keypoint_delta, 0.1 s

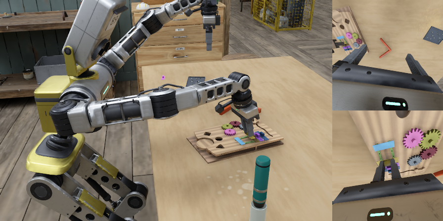R 275 626 1097, 24 97 9, -35 0 94, 17. L 161 379 1410, 1 100 0, 8 0 100, 110. Base. Camera 691, -2 43 90, 100 4 0

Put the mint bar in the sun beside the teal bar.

R501503499498500505501500496 L500500500 B500500500
